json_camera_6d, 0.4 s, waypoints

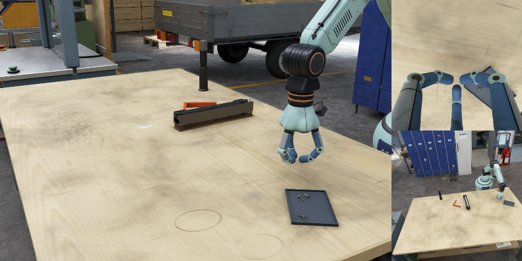R 250 77 1053, 1 94 34, 15 33 -93, 13, tips 0 -15 132, 12 7 132, -12 7 132. Base. Camera 489, -1 -94 -34
{"arm": {"position": [0.250, 0.077, 1.053], "rotation": [0.989, -0.058, 0.138, 0.150, 0.334, -0.931], "gripper": 0.013, "thumb": [0.000, -0.015, 0.132], "index": [0.012, 0.007, 0.132], "middle": [-0.012, 0.007, 0.132]}, "base": [0.000, 0.000, 0.000]}

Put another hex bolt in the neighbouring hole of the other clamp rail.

{"arm": {"position": [0.256, 0.113, 0.986], "rotation": [0.788, -0.213, 0.578, 0.616, 0.261, -0.744], "gripper": 0.013, "thumb": [0.000, -0.015, 0.132], "index": [0.013, 0.008, 0.132], "middle": [-0.012, 0.007, 0.132]}, "base": [0.000, 0.000, 0.000]}
